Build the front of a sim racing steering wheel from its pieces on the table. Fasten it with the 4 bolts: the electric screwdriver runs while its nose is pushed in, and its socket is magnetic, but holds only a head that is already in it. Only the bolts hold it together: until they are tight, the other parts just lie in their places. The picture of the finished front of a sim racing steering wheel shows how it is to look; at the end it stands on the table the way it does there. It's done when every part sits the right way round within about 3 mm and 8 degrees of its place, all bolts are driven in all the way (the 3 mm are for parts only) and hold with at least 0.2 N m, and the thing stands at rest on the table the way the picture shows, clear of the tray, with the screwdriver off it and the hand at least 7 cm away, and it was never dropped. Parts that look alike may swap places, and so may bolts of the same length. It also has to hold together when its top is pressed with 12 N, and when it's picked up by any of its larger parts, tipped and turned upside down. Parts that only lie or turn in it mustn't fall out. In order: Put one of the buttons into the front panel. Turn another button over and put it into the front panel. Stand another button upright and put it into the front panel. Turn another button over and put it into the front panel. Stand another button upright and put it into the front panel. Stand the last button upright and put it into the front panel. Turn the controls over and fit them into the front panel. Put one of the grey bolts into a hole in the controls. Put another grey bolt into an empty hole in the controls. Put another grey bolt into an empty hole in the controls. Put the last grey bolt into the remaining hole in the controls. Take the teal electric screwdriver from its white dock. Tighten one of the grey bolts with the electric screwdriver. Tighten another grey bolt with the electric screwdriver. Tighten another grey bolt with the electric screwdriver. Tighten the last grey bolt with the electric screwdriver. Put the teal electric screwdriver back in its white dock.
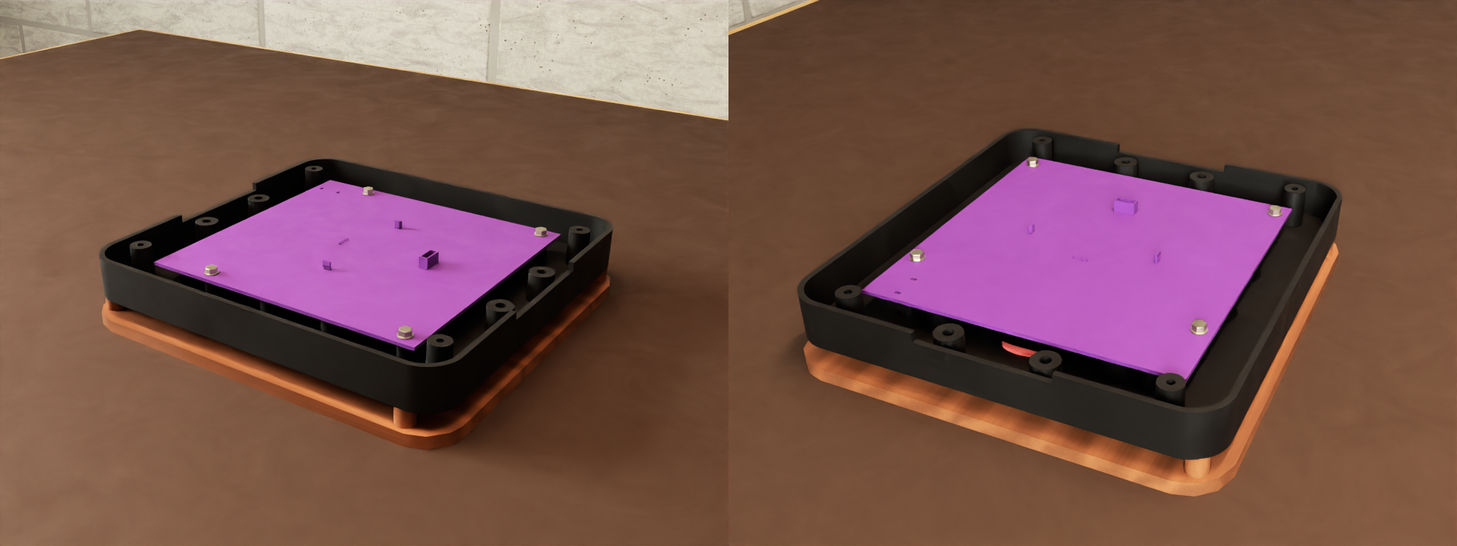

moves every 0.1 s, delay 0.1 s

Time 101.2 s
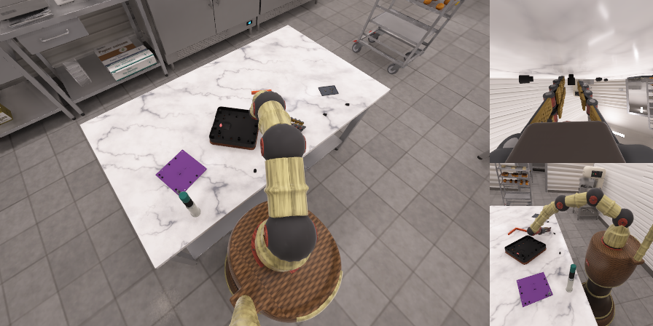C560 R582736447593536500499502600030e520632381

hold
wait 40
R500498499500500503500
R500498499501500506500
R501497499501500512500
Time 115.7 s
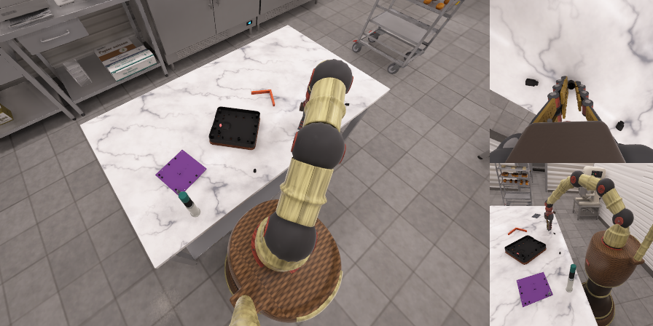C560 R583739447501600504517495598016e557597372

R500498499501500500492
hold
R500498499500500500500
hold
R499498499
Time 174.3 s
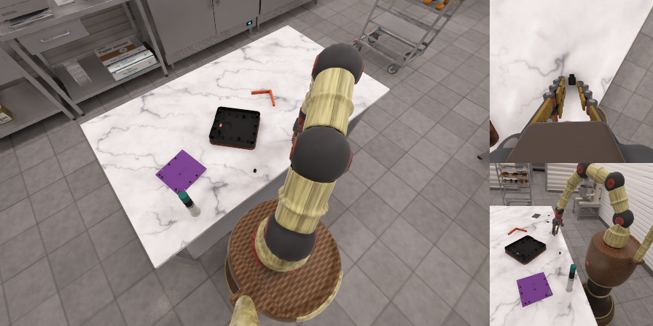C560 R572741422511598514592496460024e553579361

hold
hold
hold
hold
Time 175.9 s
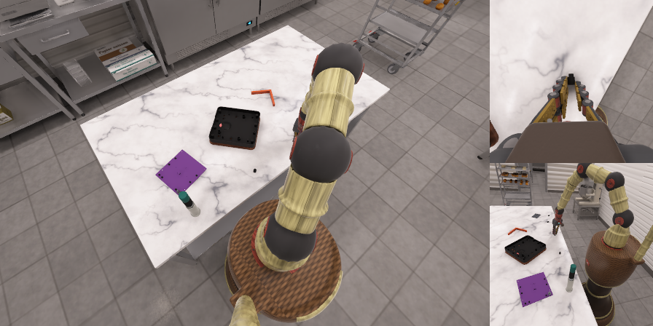C560 R572741421511598513591495460016e552579361

R493484498492506505500
R490486497489508509500
R488488498488509512500
R487490498489510514500
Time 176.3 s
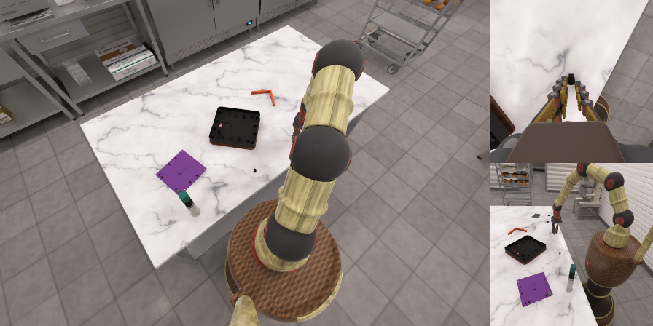C560 R569735421503600501588497453016e552577362

R485491498491510516500
R484492498492510517500
R483493498492510517500
R483494498492510517500
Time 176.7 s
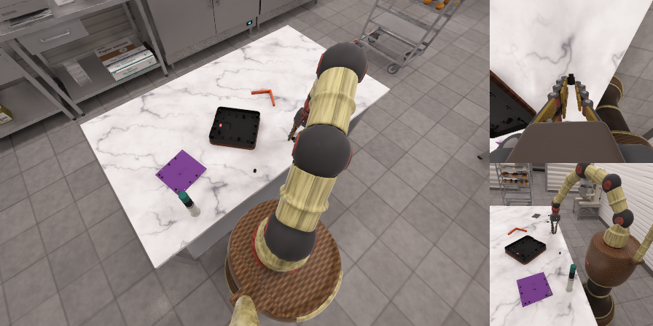C560 R562732420482598489580508441016e556580364

R483495497491510517500
R484495497490510516500
R484495497490510516500
R483496496490510516500
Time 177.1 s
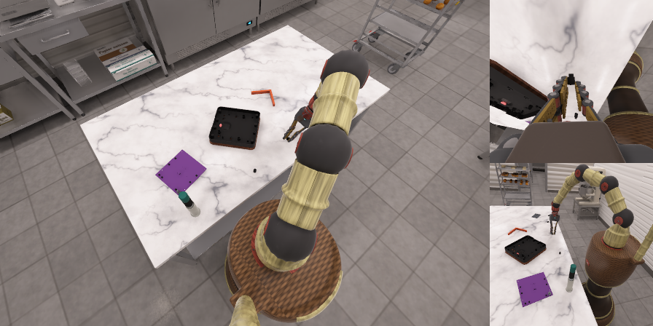C560 R555730419460589480569515429016e561587367

R482497496489509516500
R483499496488508516500
R483500497488508515500
R484501497487508515500
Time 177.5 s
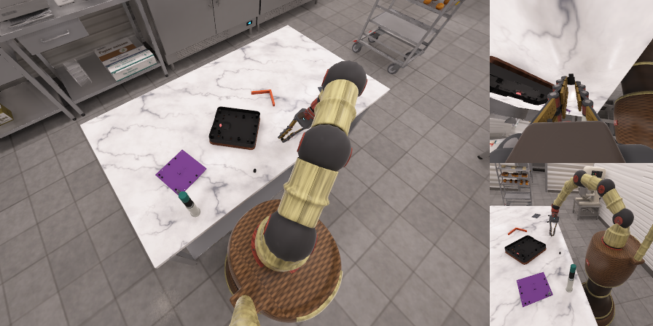C560 R547729418439575473556516419016e566596371

R484501496487507515500
R484503496486507515500
R485504497486506515500
R487507496487506514500
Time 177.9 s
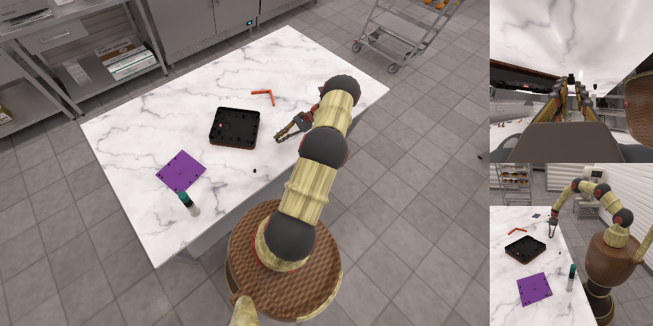C560 R541729418424555467545510411016e569610374

R489508496488505513500
R491510496491504510500
R494509498494502506500
R497507499497501503500
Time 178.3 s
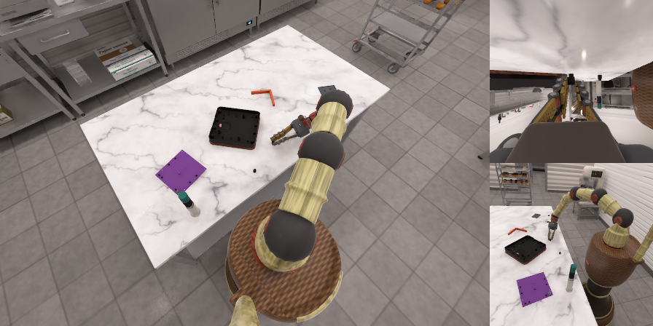C560 R537732417415538464540503408016e571626376

R499503500
R500501499
hold
hold
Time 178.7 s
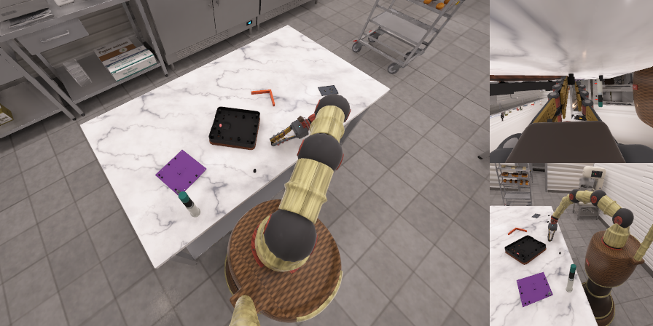C560 R536734417414535464539502408016e572631377

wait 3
R500498498
R500499498
R500500498
R500501499
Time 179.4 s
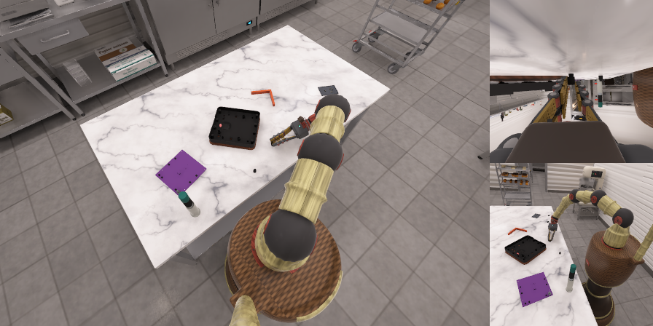C560 R537734417414535464539502408016e572631377

R500501499
R500501498
R500498499
hold
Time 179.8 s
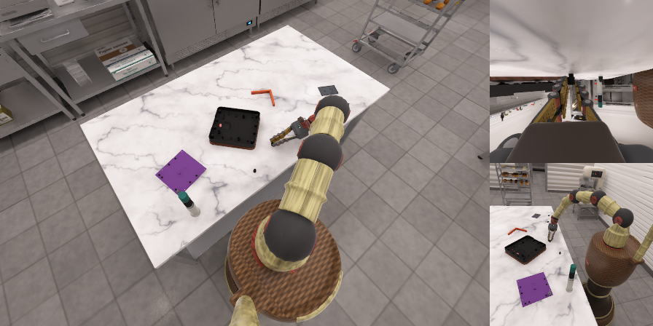C560 R537735417413535464539502408016e572632377

hold
R499498498
hold
hold
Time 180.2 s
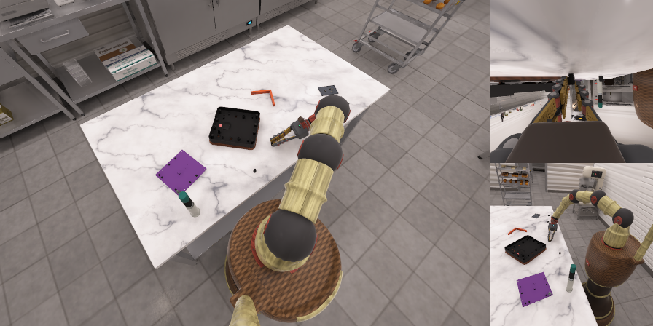C560 R537735417414535464539502408016e572632377

hold
R500498498500500500515
hold
hold
R500498499
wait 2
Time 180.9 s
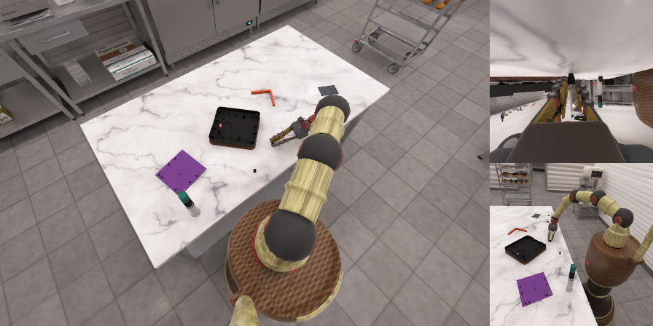C560 R537735417414535464539502408022e572632377

hold
hold
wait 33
R499498499501500498500
R499498499502500496500
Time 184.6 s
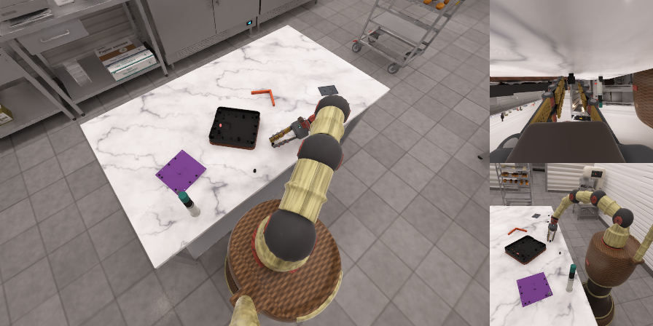C560 R537735417414535464539502408031e572632377

R499497499504500491500
R498498498505500486500
R498497498506500483500
R498498498507500481500
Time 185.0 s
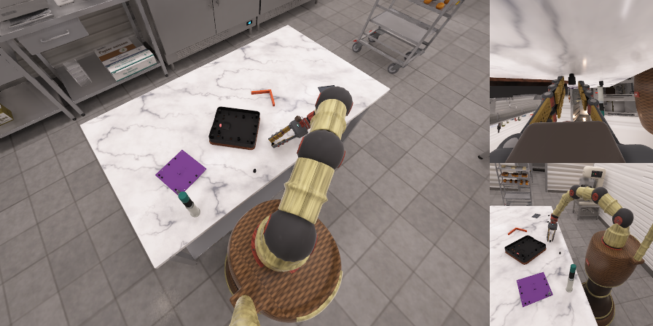C560 R536736417419549467539501408031e570623376

R499498499507500480500
R499498499507500480500
R499498499507500480500
R499498498507499480500
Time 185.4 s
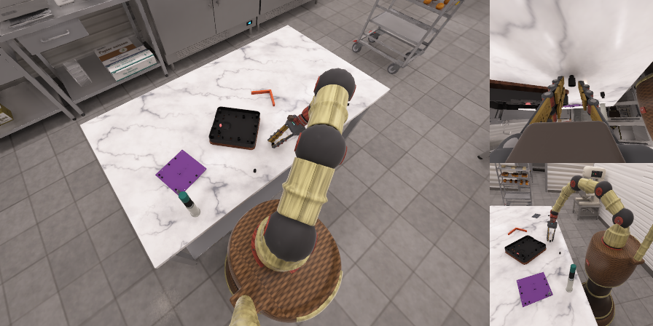C560 R536737417435571473538500408031e563605374

R499498498507499480500
R499498498507500480500
R499498498507500480500
R499497498507500480500
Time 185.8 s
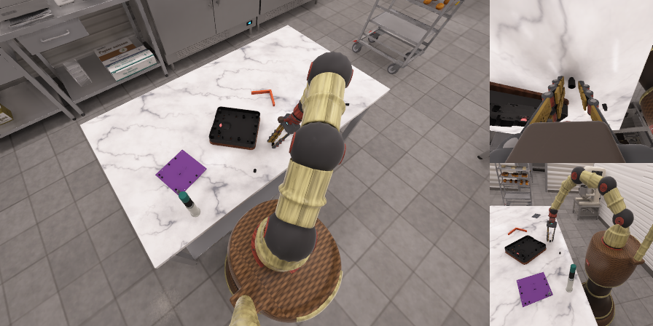C560 R536738417454587479538498408031e554590371

R499498498507499480500
R499498499507499480500
R498498499506500481500
R498498498506500482479
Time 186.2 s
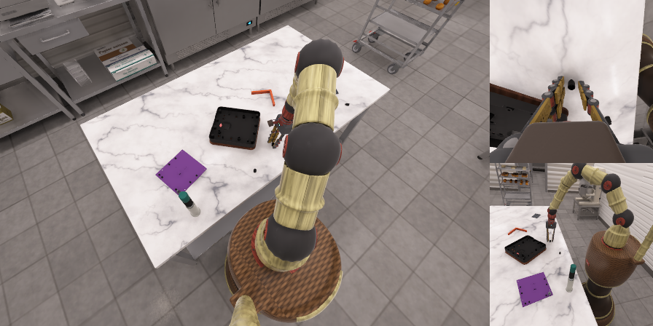C560 R536738417480597488538497408031e543580367

R498497497505500486500
R499497498504500490500
R500497499502500494500
hold
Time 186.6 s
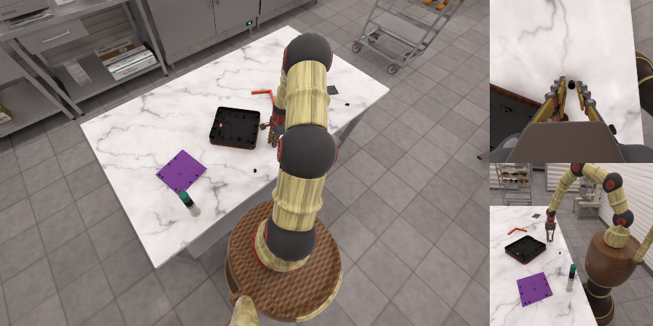C560 R536738417500600496537496407018e535575365

hold
hold
R500498499500500500494
hold
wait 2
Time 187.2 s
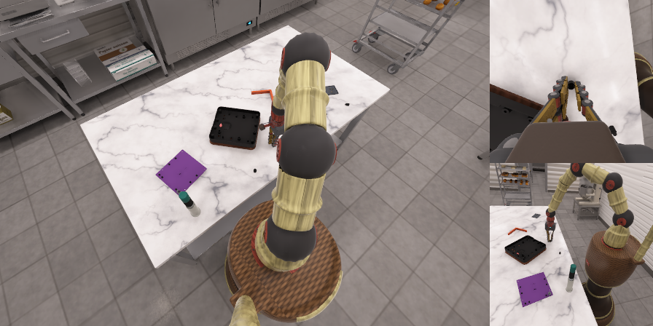C560 R536738417502600496537495407015e534575365

hold
hold
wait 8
R500496499
R500494499
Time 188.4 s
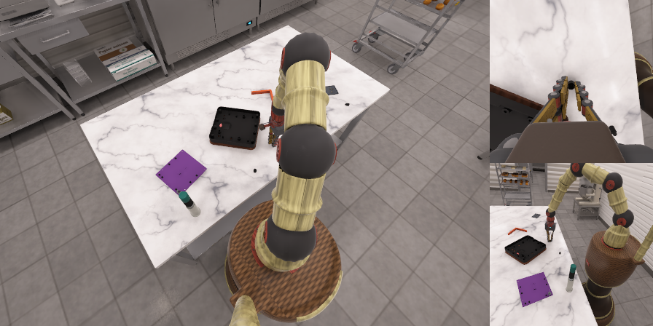C560 R536738417502600496537495407015e534575365

R499488499
R498482499500499500500
R491475501500496500500
R482471502500493500500
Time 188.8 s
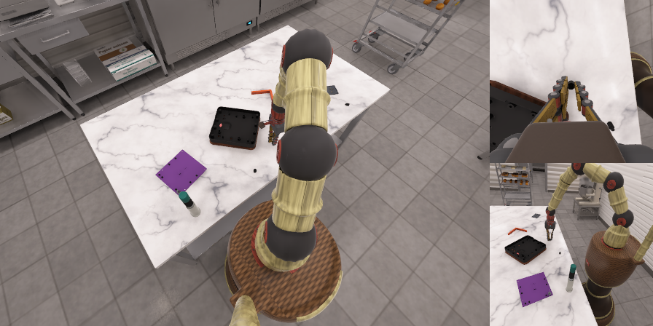C560 R536733417502600496538496408015e533572363

R469469505500489500500
R458469506500486500500
R450474506499485500500
R447479506499484500500
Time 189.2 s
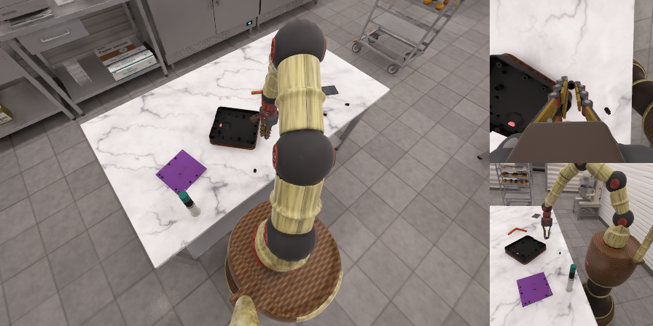C560 R525723419503600497550496414015e526565359

R445486506500484501500
R444491507500484501500
R443499507500484501500
R443506509500484501500
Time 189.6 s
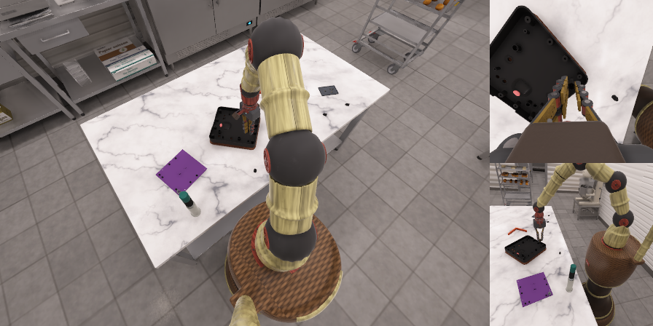C560 R501717422504600497570495429015e515564357

R448515508500485501500
R456521507500487501500
R472524504501491501500
R486524502501495501500
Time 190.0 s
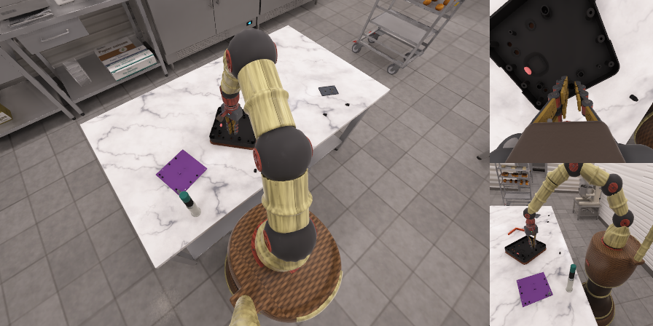C560 R482724425505600497583494444015e504571361

R496518499
R499511498
R500503499
R500501498
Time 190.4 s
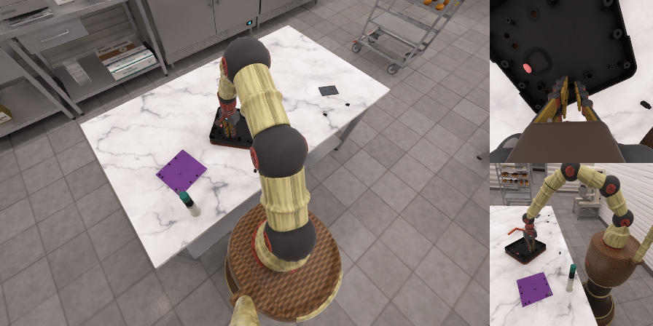C560 R479731425504600497584495446015e501577363

hold
hold
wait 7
R500499498
R500500498
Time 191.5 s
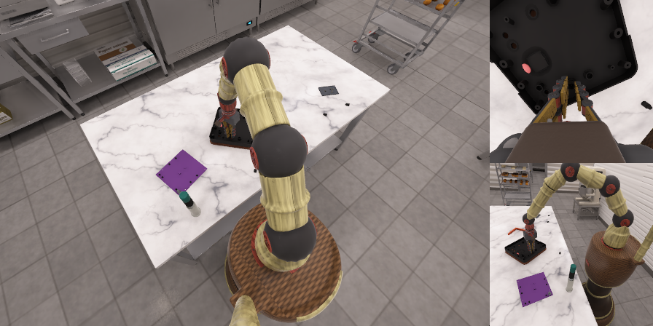C560 R479731425504600497584495446015e500577364

R500501498
R500501498
R501500498
R501500498
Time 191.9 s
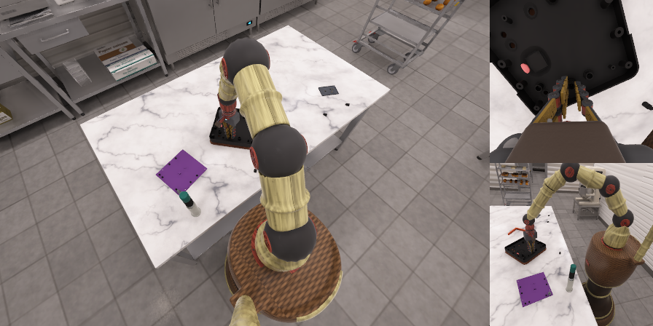C560 R479732425504600497584495446015e500578364

R501500499
R501501499
R500501500
R499501500
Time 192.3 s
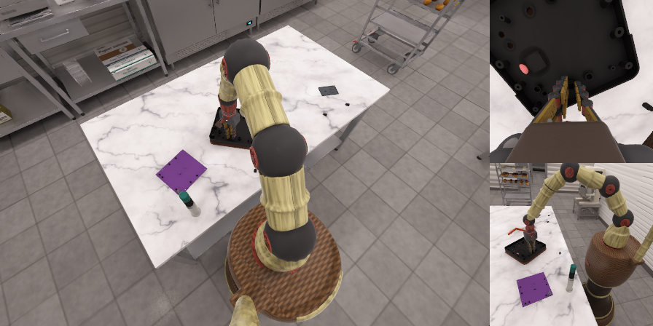C560 R480733425504600497584495446015e500578364

hold
R498500499
R498500498
hold
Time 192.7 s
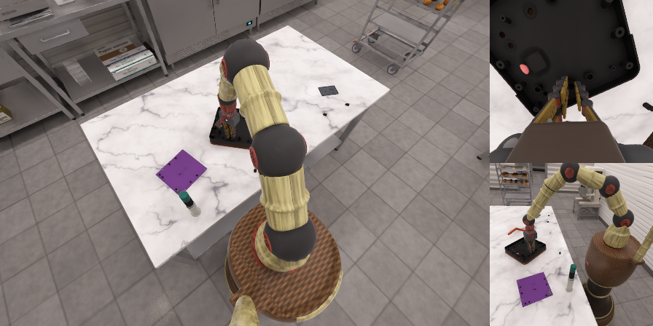C560 R479733425504600497584495446015e500579365

R500500497
R501500497
R502500498
hold
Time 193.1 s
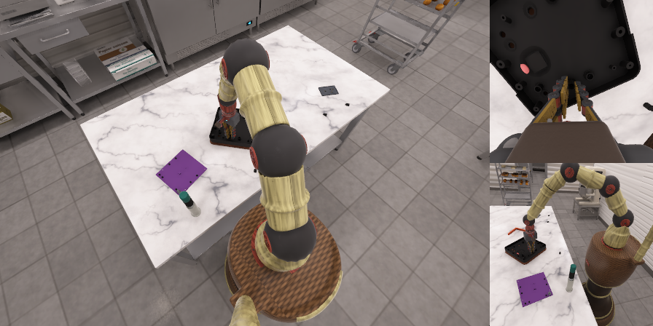C560 R479733425504600498584496446015e500578364

R501500499
R500500499
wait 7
R500500498
R499500497
R499499497
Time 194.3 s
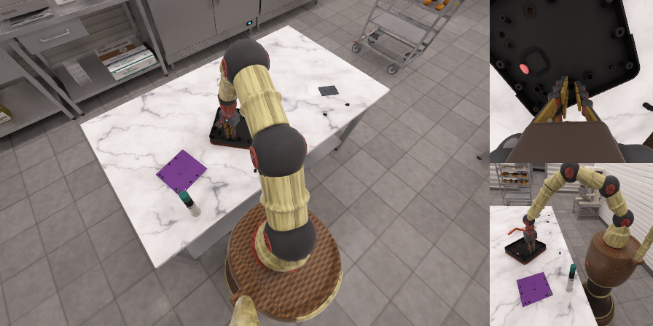C560 R479733425504600497584495446015e500578365

R500499497
R501499498
R502499499
R502499500
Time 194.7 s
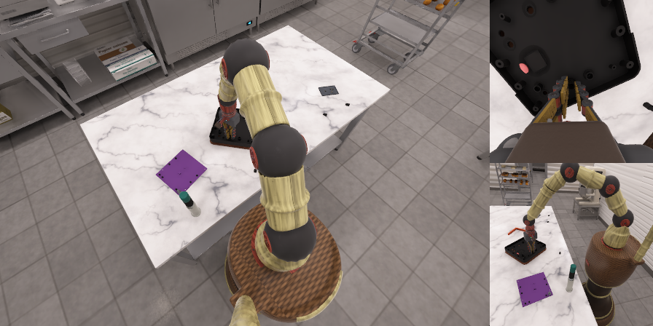C560 R479733425504600497584496446015e500578364

hold
R501500501
R500500501
hold
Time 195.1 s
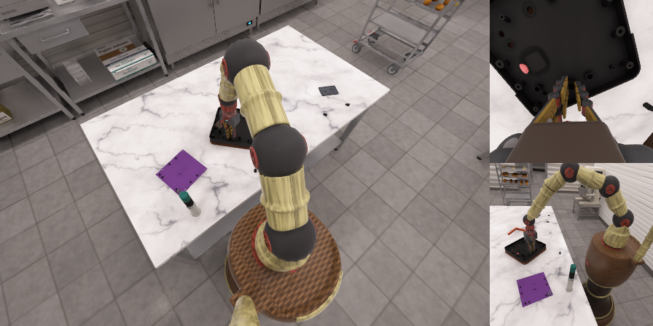C560 R480733425504600497584496446014e501578365

R499498500
R499498500
R499498499
R499499498
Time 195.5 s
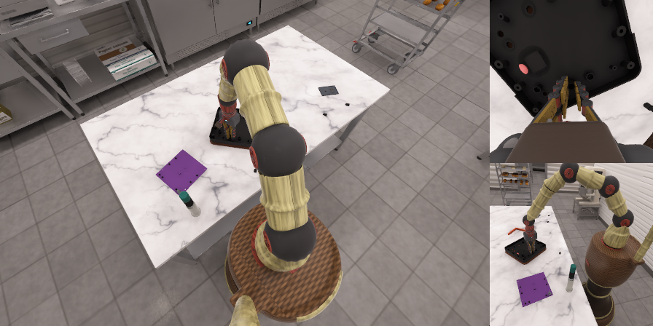C560 R479734425504600497584495446014e500579365

R500499498
hold
R501500499
hold
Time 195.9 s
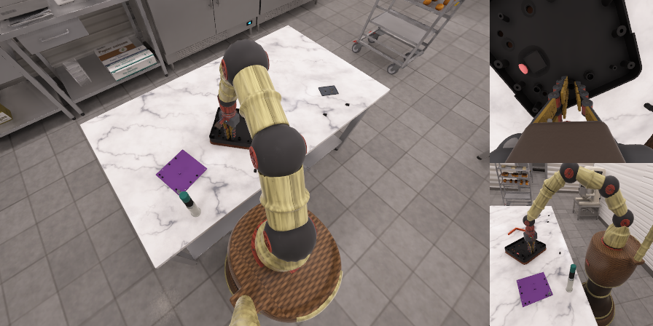C560 R479734425504600497584495446014e500579365

R500500499
R500499499
R500499499
hold
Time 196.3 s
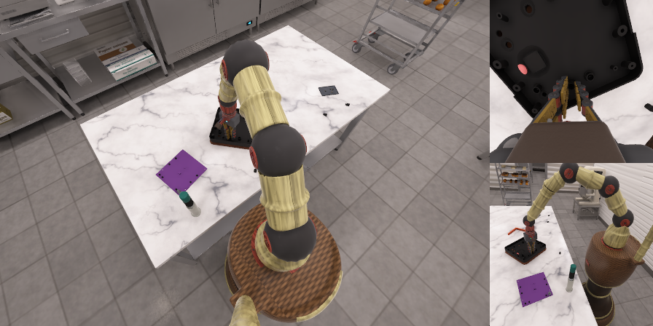C560 R479735425504600497584495446014e500579365

hold
hold
R500499499500500500515e500507498
R500499499500500500507
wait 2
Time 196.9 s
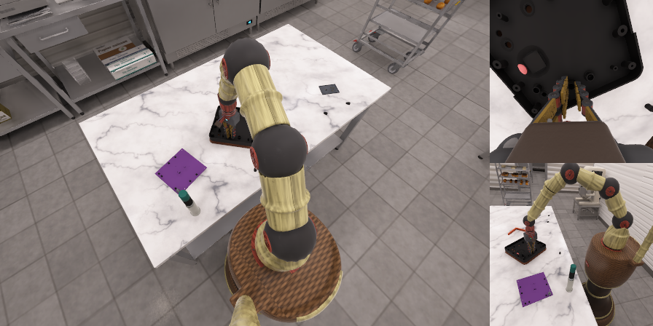C560 R479732425504600497584495446014e500578364

hold
hold
hold
hold
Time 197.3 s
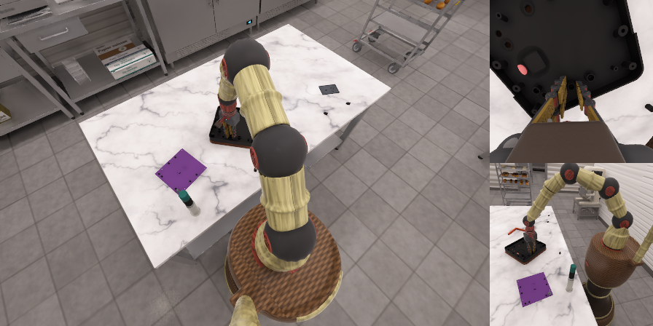C560 R479733425504600497584495446022e500578364

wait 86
R500495498
R500490498
R500482498
R500474497
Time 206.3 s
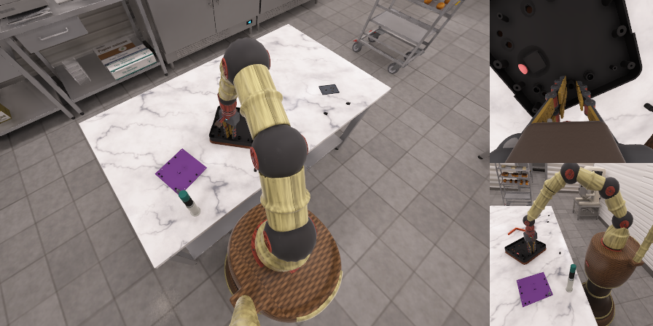C560 R480731425504600497584495446022e501577363

R500472498
R501478499
R501487499
hold
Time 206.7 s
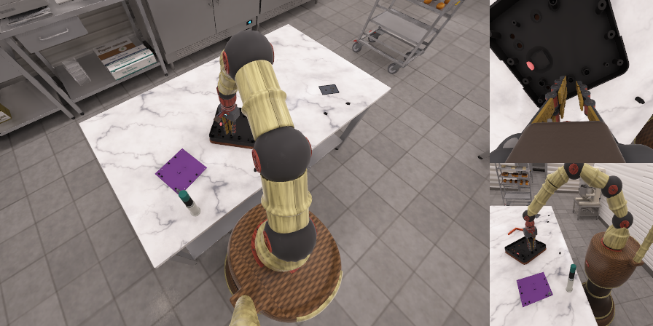C560 R479723425504600498584496446022e502571360

hold
hold
hold
hold
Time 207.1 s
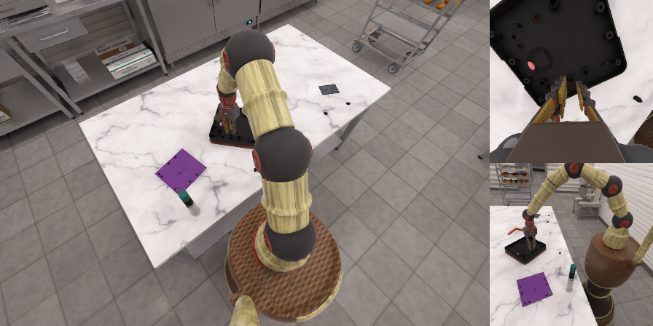C560 R480721424504600497584495446022e502570359

B499498500
B498491500
B495482500
B492472500
B490464500
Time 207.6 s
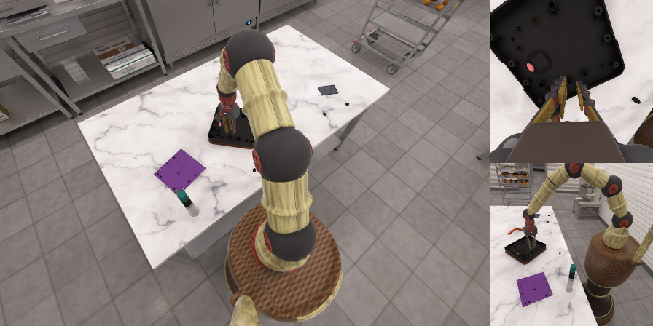C560 R481721425504600497584495446022e504570360

B488457500
B486450500
B484445500
B483441500
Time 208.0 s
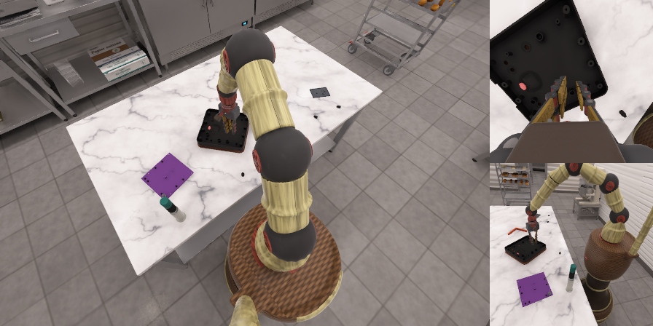C560 R480721425504600497584495446022e505570361

B483440500
B483439500
B483440500
B484443500
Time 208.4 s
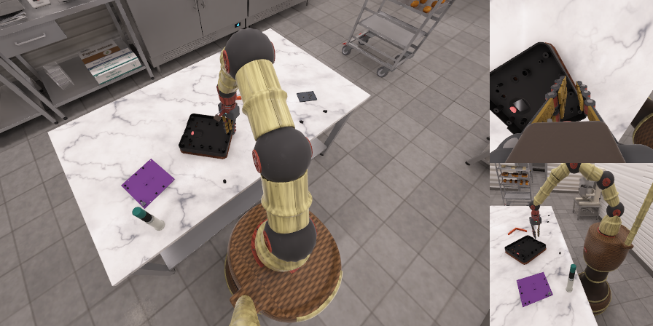C560 R480721424504600497584495446022e505570361

B485448500
B487453500
B489460500
B491468500
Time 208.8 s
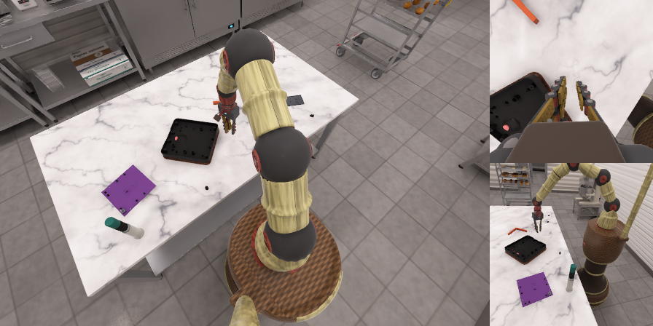C560 R479721424504600497584495446022e501570359

B493478500
B496487500
hold
hold
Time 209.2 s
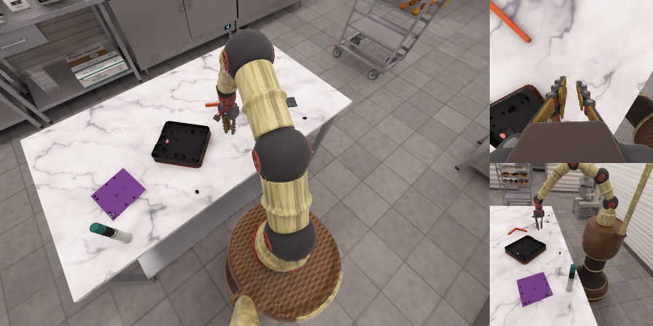C560 R479721424504600497584495446022e501570359

hold
hold
hold
R501498499
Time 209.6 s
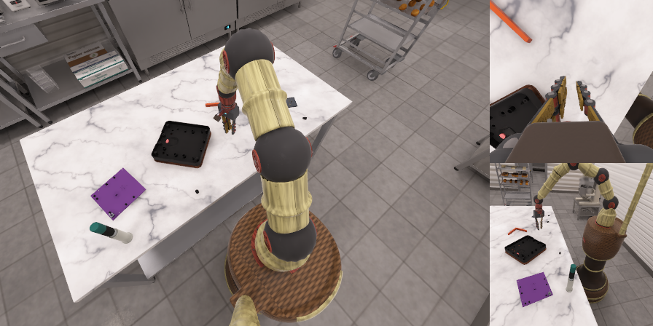C560 R480721424504600497584495446022e502570360

hold
hold
hold
hold
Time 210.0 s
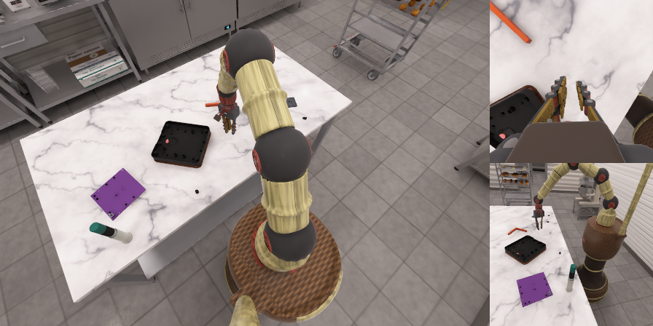C560 R480721424504600497584495446022e502570359

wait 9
R499498497500500500509
R497498493
R494498486500501500500
R489496474500503500500
